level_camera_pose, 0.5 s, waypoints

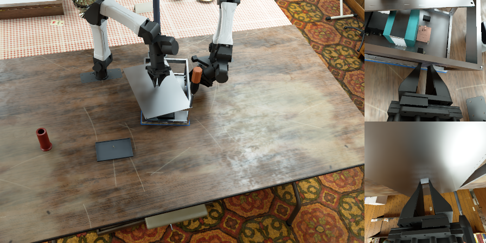R -7 1170 1142, 15 87 -48, 93 4 37, 17. L 135 1245 1267, -71 71 -3, -5 0 100, 16. Camera 2071, 7 78 63, 100 -9 0
R498793536515587452593504537017 L534811567429571497495500600016

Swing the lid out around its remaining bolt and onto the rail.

R498793535516587453592505540007 L534811567429570497496500600006
